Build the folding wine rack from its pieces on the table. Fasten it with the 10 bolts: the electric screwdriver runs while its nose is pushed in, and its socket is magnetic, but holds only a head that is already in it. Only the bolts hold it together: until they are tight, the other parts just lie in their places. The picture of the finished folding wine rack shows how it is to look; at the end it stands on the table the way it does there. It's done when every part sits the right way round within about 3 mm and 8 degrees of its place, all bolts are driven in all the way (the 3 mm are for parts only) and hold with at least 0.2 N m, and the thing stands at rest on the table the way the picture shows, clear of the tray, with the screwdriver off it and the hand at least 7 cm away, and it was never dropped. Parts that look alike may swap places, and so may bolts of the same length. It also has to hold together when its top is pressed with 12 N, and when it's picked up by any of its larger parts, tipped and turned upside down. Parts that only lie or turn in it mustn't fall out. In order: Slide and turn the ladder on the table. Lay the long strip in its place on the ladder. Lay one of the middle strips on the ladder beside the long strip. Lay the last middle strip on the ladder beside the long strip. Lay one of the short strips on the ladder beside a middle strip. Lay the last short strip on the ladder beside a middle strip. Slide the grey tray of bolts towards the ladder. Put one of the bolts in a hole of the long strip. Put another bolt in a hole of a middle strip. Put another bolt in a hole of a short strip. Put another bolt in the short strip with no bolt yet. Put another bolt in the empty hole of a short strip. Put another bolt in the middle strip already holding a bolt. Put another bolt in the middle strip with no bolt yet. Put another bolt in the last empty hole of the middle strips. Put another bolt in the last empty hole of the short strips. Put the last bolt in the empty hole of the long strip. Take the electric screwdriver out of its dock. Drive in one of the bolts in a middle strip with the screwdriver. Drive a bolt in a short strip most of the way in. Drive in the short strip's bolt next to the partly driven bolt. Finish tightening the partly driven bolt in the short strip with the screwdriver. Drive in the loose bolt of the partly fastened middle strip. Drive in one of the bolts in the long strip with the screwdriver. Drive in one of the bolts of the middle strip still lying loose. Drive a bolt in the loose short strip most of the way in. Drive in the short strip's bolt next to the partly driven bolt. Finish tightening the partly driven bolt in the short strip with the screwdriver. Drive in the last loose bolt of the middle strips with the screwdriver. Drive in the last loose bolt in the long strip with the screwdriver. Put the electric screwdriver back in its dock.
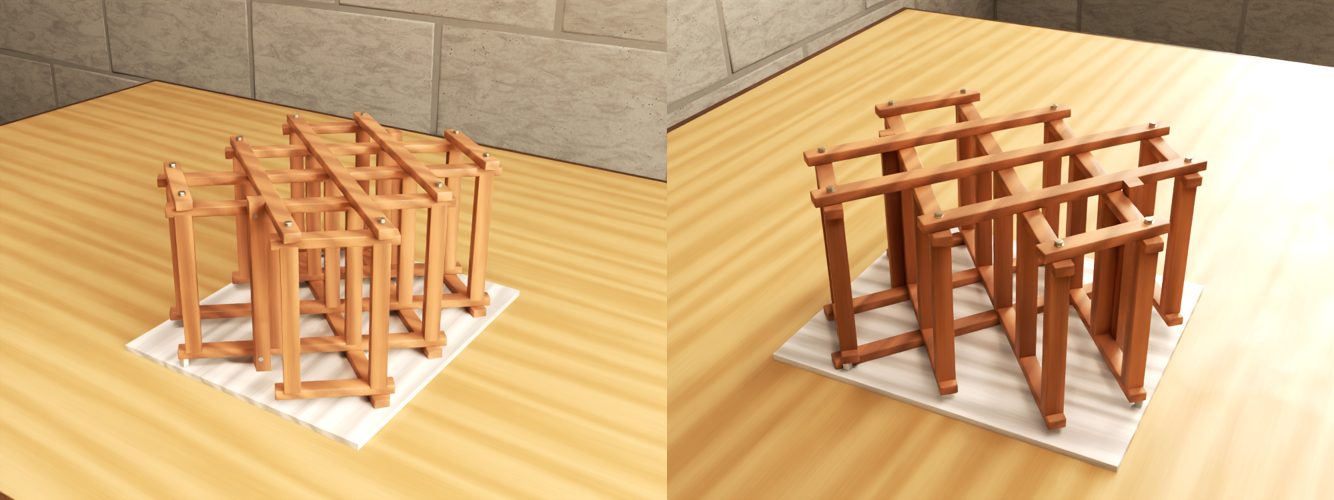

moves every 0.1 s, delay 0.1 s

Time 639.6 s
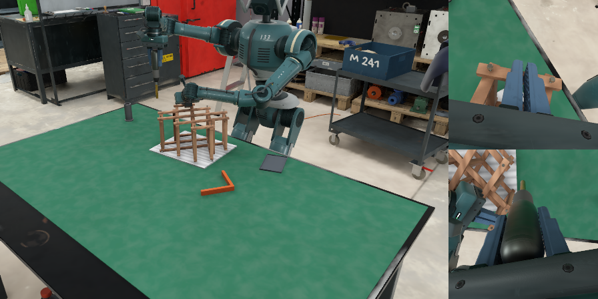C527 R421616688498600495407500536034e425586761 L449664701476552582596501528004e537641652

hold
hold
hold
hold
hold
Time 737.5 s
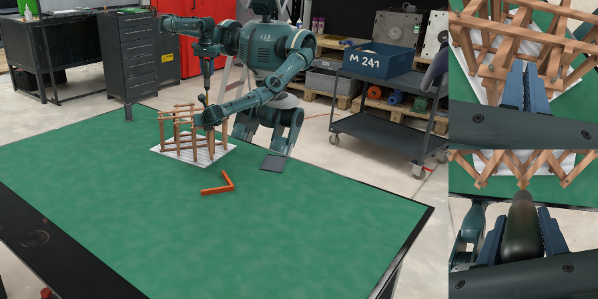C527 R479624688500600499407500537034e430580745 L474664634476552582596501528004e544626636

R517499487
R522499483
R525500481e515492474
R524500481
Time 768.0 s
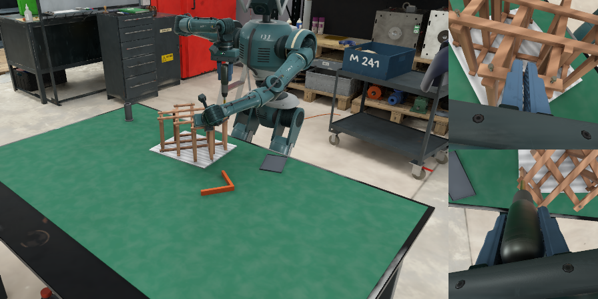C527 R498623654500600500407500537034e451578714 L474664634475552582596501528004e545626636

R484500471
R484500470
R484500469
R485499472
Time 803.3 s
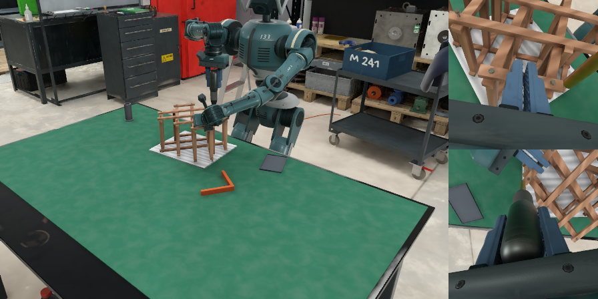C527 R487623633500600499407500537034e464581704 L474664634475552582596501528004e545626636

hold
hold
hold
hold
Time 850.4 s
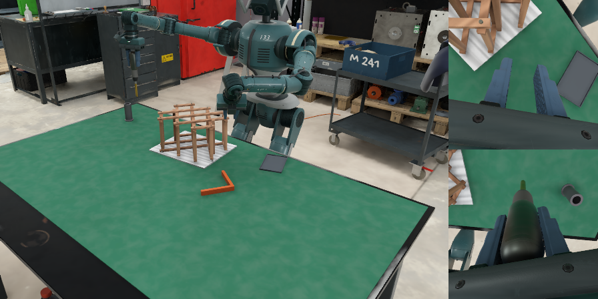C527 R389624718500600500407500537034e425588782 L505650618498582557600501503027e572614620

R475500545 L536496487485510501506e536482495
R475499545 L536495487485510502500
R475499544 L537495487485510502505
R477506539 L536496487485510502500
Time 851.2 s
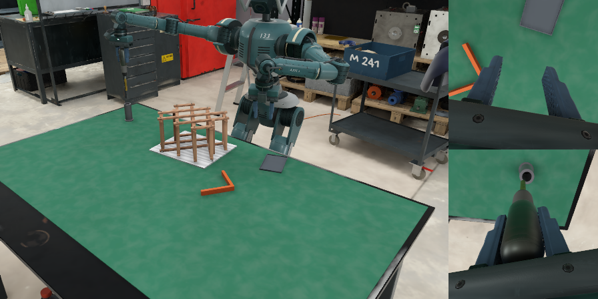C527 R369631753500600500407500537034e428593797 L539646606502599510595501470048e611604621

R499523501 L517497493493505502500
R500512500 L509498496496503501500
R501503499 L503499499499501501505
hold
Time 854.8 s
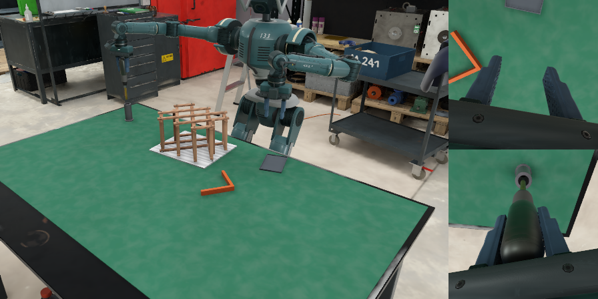C527 R368641753500600500407500537034e428595798 L545645604500600501593501464050e616603623

R501508502
R501512502
R500516502
R500519501
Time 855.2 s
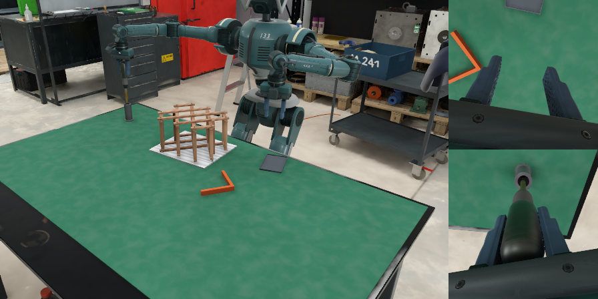C527 R369646754500600500407500537034e429596799 L545645604500600501593501464050e616603623

R500520500
R500520500
R500520500
R501516500
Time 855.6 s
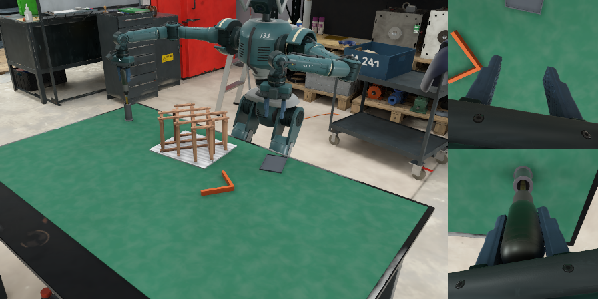C527 R368656754500600500407500537034e429599799 L545645604500600501593501464050e616603623

R501510500
R500505500
hold
hold
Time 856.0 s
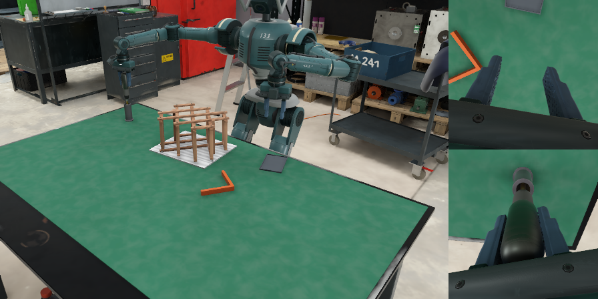C527 R369660754500600500407500537034e429600799 L545645604500600501593501464050e616603623

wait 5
R500500500
R500501500
R500503500
R500504500
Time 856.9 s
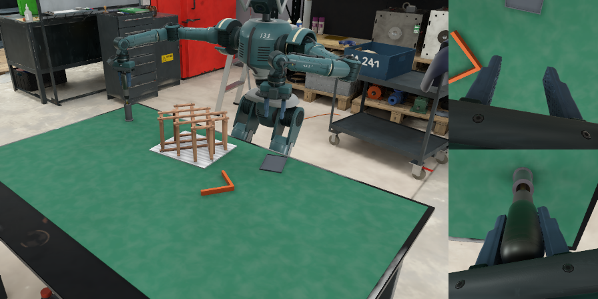C527 R368660754500600500407500537034e429600799 L545645604500600501593501464050e616603623

R500504500
R500504500
R500505500
R501505500
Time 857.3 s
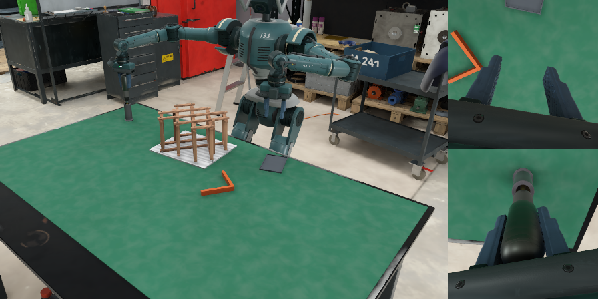C527 R368663754500600500407500537034e428600798 L545645604500600501593501464050e616603623

R501504500
R500504500
R500504500
R500504500
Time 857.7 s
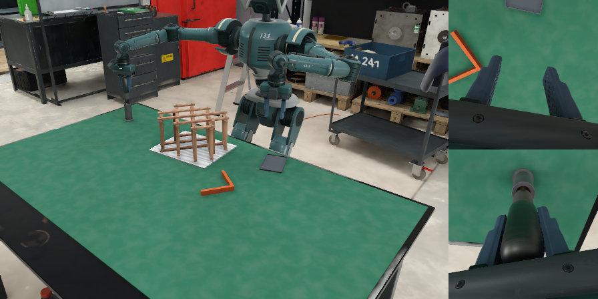C527 R368665754500600500407500537034e428601798 L545645604500600501593501464050e616603623

R500505500
R500505500
R500503500
R500502500
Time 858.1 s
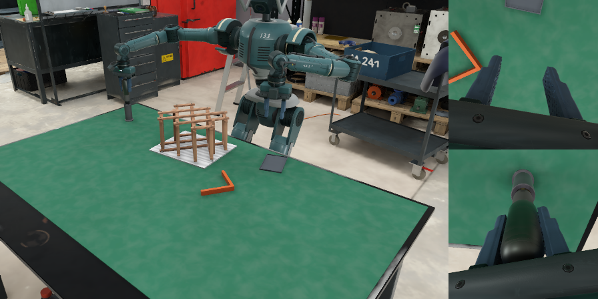C527 R368668754500600500407500537034e428602798 L545645604500600501593501464050e616603623

R501503500
R501503500
R500502500
R500502500
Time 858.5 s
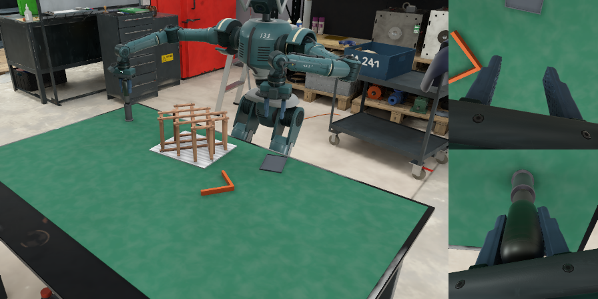C527 R368669754500600500407500537034e428602798 L545645604500600501593501464050e616603623

R500499500
hold
hold
hold
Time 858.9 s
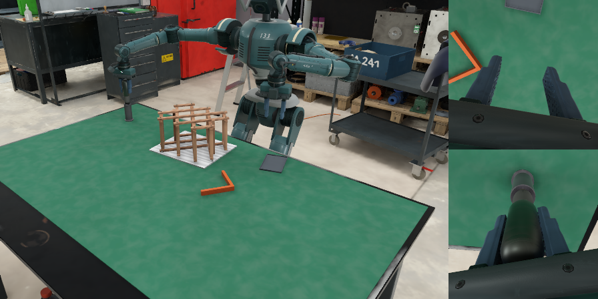C527 R368669754500600500407500537034e428602798 L545645604500600501593501464050e616603623

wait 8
R500499499500500500506
hold
R500500500500500500514
R500499500499500500510
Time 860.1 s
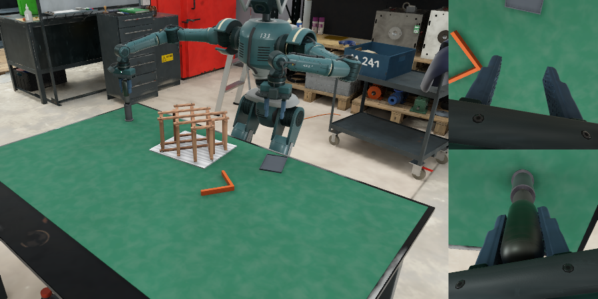C527 R368669754500600500407500537039e428602797 L545645604500600501593501464050e616603623

R500498500500500500514
R500492500
R501486500500500500519
R500477500
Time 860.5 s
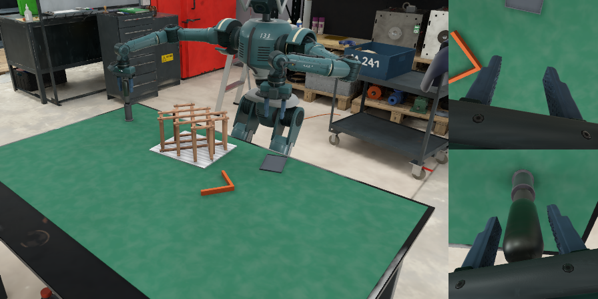C527 R369666754500600500407500537064e428601798 L545645604500600501593501464050e616603623

R500467500500500500505
R500460500
R499456500
R499463500
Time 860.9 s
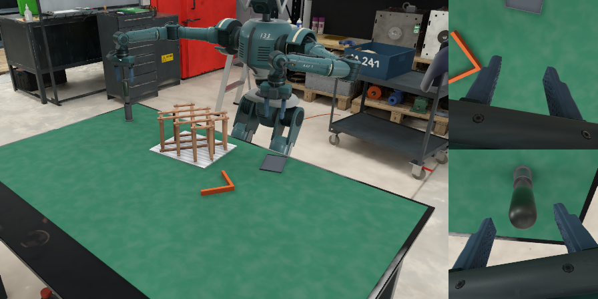C527 R368649754500600500407500537069e429598799 L545645604500600501593501464050e616603623

R500475499
R500487500
R500496500500500500504
hold
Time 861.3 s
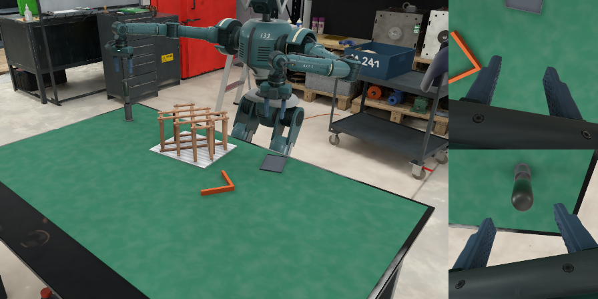C527 R368642754500600500407500537069e428597798 L545645604500600501593501464050e616603623

hold
R500500500500500500497
hold
hold
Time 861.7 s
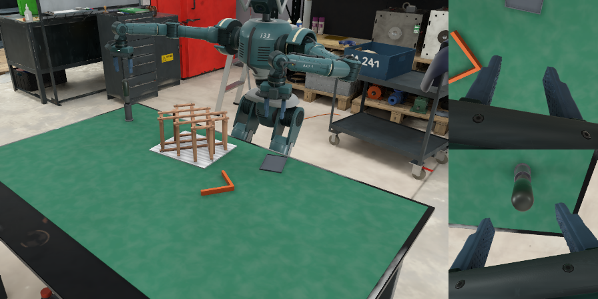C527 R368642754500600500407500537070e428597798 L545645604500600501593501464050e616603623

hold
hold
hold
hold
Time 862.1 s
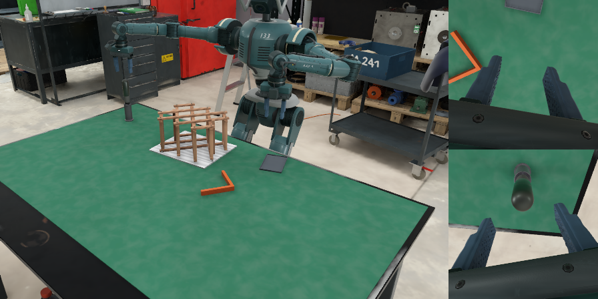C527 R368642754500600500407500537070e428597798 L545645604500600501593501464050e616603623

hold
hold
hold
hold
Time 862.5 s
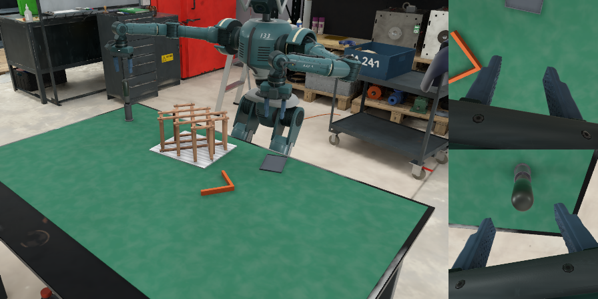C527 R368642754500600500407500537070e428597798 L545645604500600501593501464050e616603623

done
